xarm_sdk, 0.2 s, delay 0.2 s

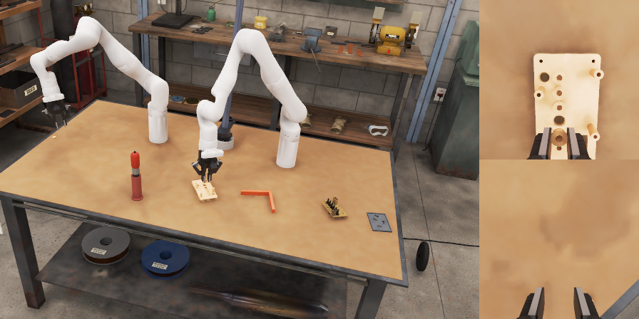R 252 -748 105, -1 13 -99, 64 -76 -11, 29. L 406 32 71, 0 -1 -100, 56 -83 1, 15. Camera 1915 461 1125, -84 -16 -52, -23 97 8
right.set_servo_cartesian([252.2, -747.6, 105.1, -173.9, -4.1, 39.4])
right.set_gripper_position(284)
left.set_servo_cartesian([405.8, 31.9, 70.7, 179.7, 0.1, 33.8])
left.set_gripper_position(146)

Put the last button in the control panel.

right.set_servo_cartesian([239.2, -809.7, 84.5, -179.5, -0.7, 39.9])
left.set_servo_cartesian([405.7, 31.7, 70.7, 179.7, 0.1, 33.8])
left.set_gripper_position(80)
